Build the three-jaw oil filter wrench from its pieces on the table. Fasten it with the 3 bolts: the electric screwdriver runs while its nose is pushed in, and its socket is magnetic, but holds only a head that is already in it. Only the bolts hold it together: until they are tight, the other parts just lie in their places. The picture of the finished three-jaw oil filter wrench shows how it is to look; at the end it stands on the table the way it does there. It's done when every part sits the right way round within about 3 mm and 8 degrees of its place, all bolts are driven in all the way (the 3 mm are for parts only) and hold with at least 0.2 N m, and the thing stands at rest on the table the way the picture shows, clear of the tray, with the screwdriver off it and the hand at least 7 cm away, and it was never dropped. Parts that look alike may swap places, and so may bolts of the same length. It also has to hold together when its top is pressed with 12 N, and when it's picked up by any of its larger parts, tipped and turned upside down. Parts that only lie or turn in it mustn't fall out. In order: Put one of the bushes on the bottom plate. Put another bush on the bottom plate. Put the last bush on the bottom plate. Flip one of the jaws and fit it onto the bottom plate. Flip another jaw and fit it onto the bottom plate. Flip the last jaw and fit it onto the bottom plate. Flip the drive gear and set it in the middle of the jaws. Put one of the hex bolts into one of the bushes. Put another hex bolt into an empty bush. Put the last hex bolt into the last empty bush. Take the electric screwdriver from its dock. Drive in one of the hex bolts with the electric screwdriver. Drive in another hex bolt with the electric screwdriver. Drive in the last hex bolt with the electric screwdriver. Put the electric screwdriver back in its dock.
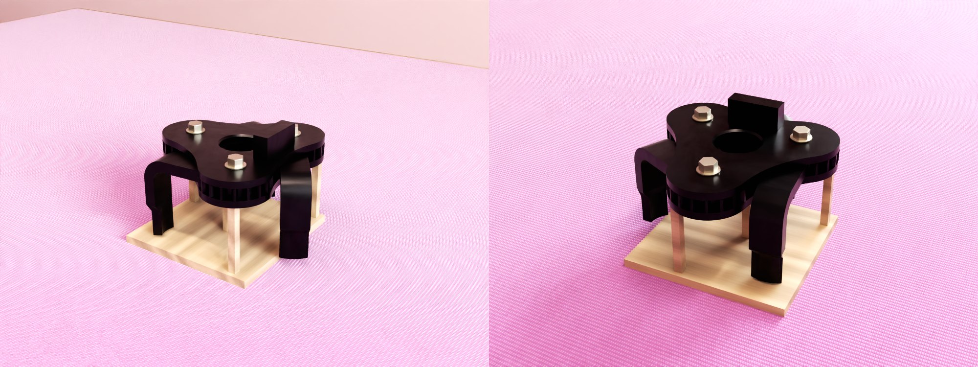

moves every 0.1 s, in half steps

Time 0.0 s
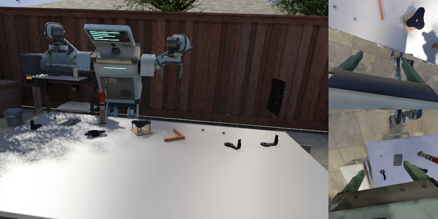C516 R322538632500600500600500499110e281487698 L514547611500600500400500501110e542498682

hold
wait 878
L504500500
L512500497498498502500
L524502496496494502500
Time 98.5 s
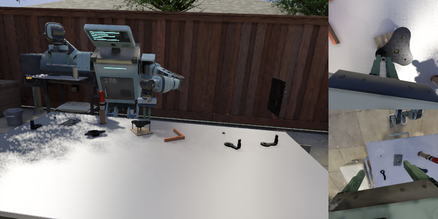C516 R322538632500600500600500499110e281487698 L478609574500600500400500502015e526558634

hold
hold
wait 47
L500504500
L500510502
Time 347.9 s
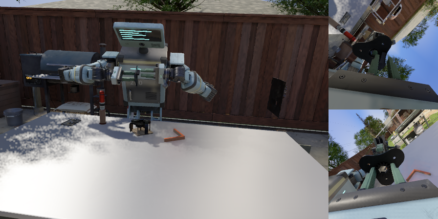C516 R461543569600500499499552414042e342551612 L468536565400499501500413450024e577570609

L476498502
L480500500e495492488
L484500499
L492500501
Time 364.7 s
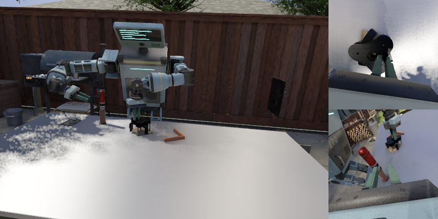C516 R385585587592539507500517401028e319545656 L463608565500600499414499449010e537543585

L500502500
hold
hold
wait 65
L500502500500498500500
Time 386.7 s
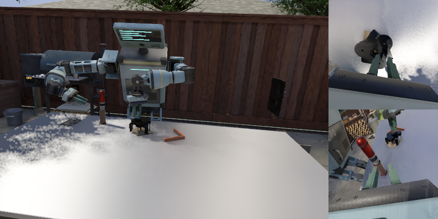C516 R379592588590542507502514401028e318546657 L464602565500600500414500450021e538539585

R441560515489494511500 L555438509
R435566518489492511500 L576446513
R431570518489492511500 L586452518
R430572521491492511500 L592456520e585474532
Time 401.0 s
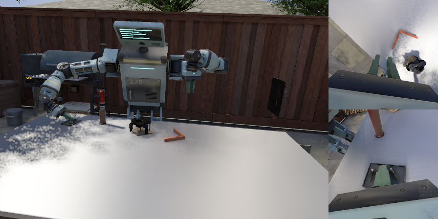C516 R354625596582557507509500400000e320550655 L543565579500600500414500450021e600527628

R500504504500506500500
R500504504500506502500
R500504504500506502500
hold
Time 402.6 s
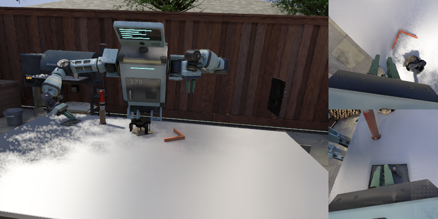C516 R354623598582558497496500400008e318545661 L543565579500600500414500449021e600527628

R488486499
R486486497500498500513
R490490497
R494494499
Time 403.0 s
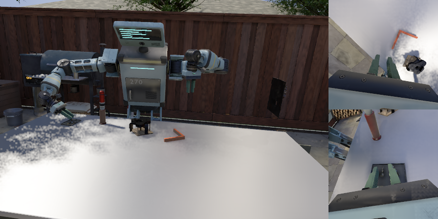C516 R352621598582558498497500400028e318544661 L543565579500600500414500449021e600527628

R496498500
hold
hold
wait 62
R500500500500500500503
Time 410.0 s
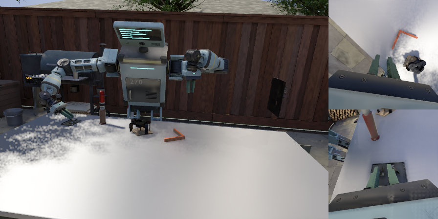C516 R351621598581558492491500400023e318543663 L543565579500600500414500449021e600527628

R501510506500524500500
R500508504500522500500
R501512506500514500500
R501516506500506500500
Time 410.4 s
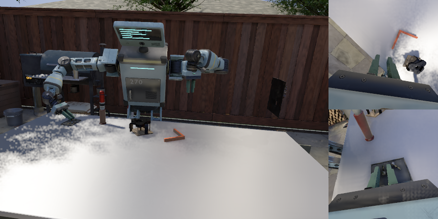C516 R351624600579558480476500403020e317540667 L543565579500600500414500449021e600527628

R500518504
R500516502
R500510502500500500500
R500506502500500500480
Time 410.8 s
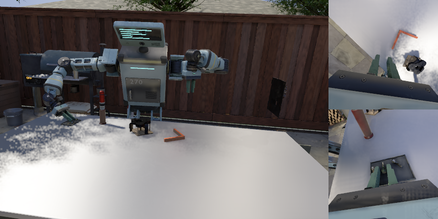C516 R351627600579557480475500403020e317541666 L543565579500600500414500449021e600527628

hold
hold
hold
hold
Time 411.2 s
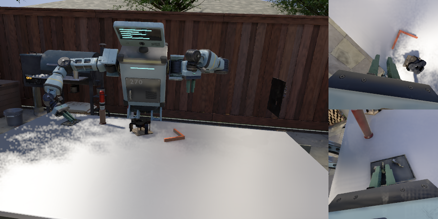C516 R351627600579557480475500403013e317541666 L543565579500600500414500449021e600527628

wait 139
R500492500
R500484500
R502468498
R504454496
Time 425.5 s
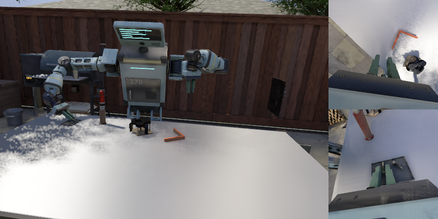C516 R351623600579557480475500403013e317539668 L543565579500600500414500449021e600527628

R513446485504502502500
R526446472510502503500
R531454465525506508500
R529470467539512514500
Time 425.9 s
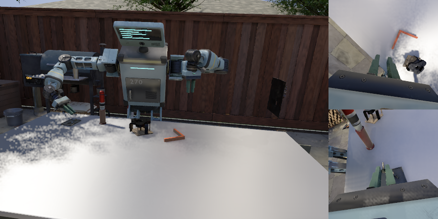C516 R356612595577562484473509404013e317536669 L543565579500600500414500449021e600527628

R527476469548518520500
R531476467548520522500
R535474461546522524500
R538474454547524526500
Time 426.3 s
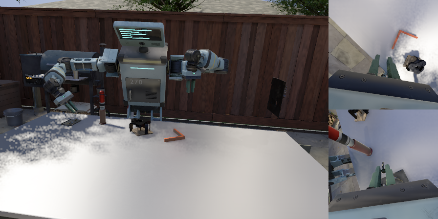C516 R363607588564577498456535417013e318541662 L543565579500600500414500449021e600527628

R540472452545526528500
R542470452543526528500e522530414
R542470452539528531500
R540472452537528533500
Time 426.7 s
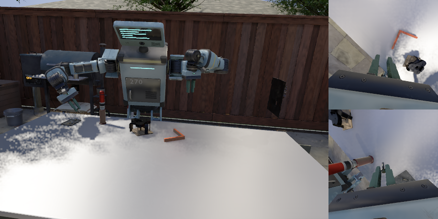C516 R371600577548587513433546441013e322548644 L543565579500600500414500449021e600527628

R540474452535528535500
R540472452533528535500
R540470454532530537500
R538468456530530539500
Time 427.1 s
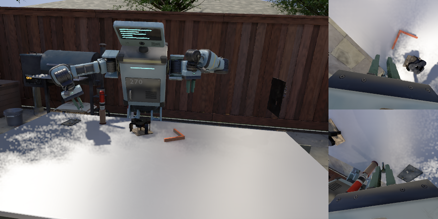C516 R380594567528592528412537469013e334550622 L543565579500600500414500450021e600527628

R540466456526530542500e568468411
R540468456522528540500e573450417
R534470459517524537500e572448431
R527474463513520531500e567454446
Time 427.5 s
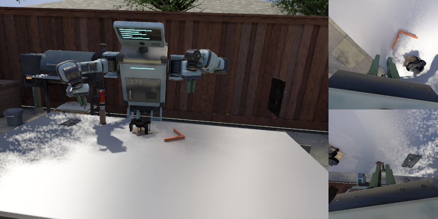C516 R388587558508591541401512493013e349541604 L543564579500600500414500449021e600527628

R518486476508514523500
R511490485503508514500e530478479
R505496493503504506500
hold
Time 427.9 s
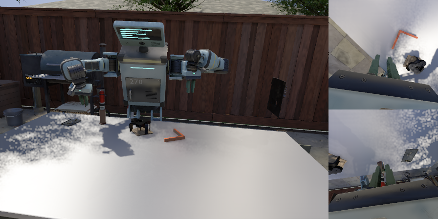C516 R391584554501590544400500501013e357536599 L543565579500600500414500450021e600527628

R500502500500500500500
hold
R500500500
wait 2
B500501500
B500504500
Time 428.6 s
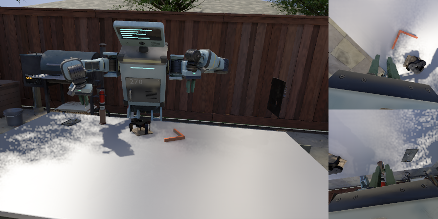C516 R391584554501590544400500501013e357536599 L543565579500600500414500449021e600527628

B499509500
B499513500
B499516500
B499520500
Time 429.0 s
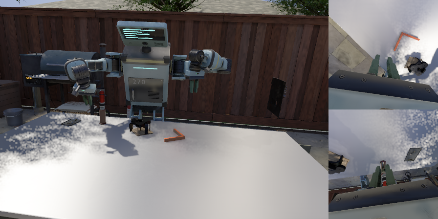C516 R397584554501590544400500501013e362536599 L549565579500600500414500449021e605527629

B499523500
B498526500
B498529500
B498532500
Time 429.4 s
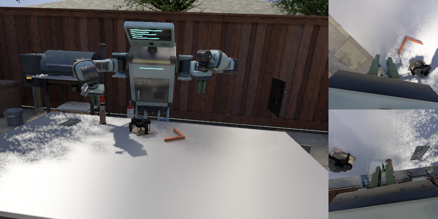C516 R409584555501590544400500501013e373536600 L561565580500600500414500449021e616527629

B498534499
B498536499
B497537500
B497537500
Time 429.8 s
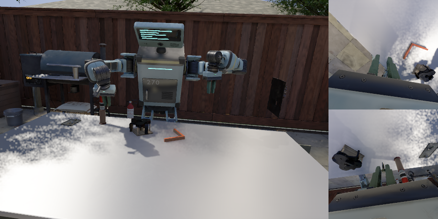C516 R424584556501590544400500501013e389536601 L577565580500600500414500450021e631527630

B498538500
B498538500
B497538500
B497537500
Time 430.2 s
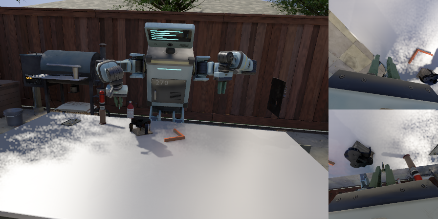C516 R441584556501590544400500501013e405536601 L593565581500600500414500450021e648527631

B498536500
B498535500
B498533499
B498530499
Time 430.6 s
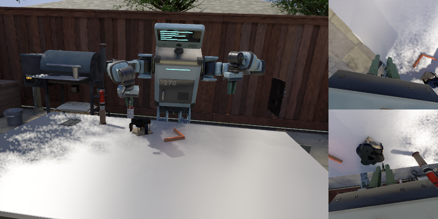C516 R456584557501590544400500501013e421536602 L608565582500600500414500450021e663527631

B498527500
B498524500
B499521500
B499518500
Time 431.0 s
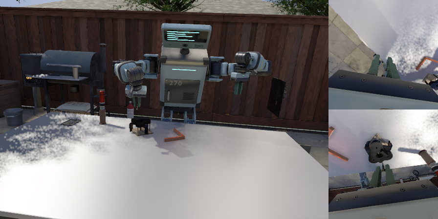C516 R466584558501590544400500501013e431536603 L618565582500600500414500450021e674527632

B499514500
B499510500
B500506500
hold
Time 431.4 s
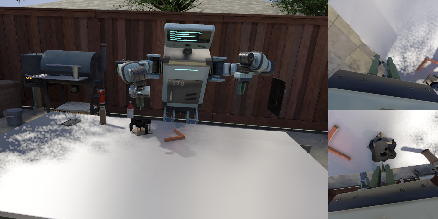C516 R470584558501590544400500501013e436536603 L622565583500600500414500450021e679527632

hold
hold
hold
hold
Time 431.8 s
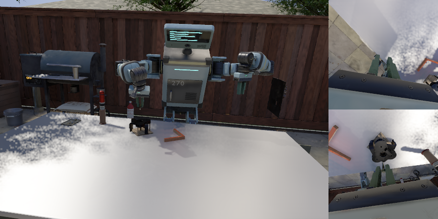C516 R469584558501590544400500501013e436536603 L622565582500600500414500450021e679527632

hold
hold
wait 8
R500508500
R498520500e500500500
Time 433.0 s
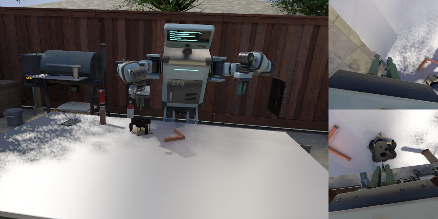C516 R470585558501590544400500501013e436536603 L622565582500600500414500450021e679527632

R498542500e500498500
R498558498e504498498
R500566498
R500560496
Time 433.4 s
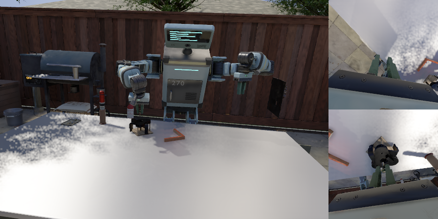C516 R469596558501590545400500501013e437537603 L622565582500600500414500450021e679527632

R500550500
R500532500
R500516500
hold
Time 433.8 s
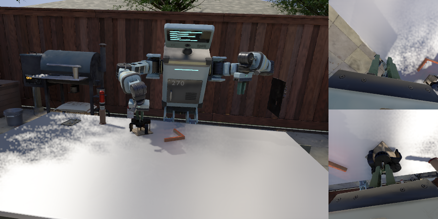C516 R469604558501590544400500501013e438541602 L622565582500600500414500450021e679527632

hold
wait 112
R500502500
R500506498
R500508498498500498500
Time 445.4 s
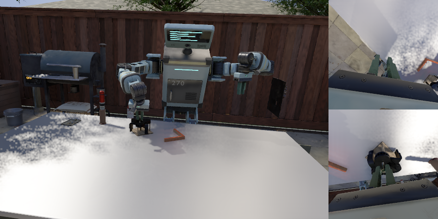C516 R469604558501590544400500501013e438541602 L622565582500600500414500450021e679527632

hold
R500504500
R500506500
R500506500
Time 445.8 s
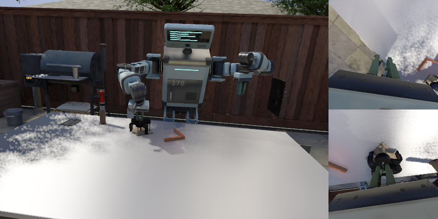C516 R469605557501590544400501501013e437541602 L622565582500600500414500450021e679527632

R500500500
hold
hold
hold
hold
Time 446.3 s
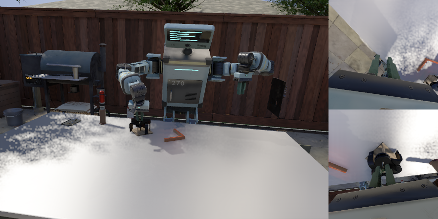C516 R469605557501590543400501501013e437541602 L622565582500600500414500450021e679527632

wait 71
R500498500
R500496500502500500500
R500498500
R500502500
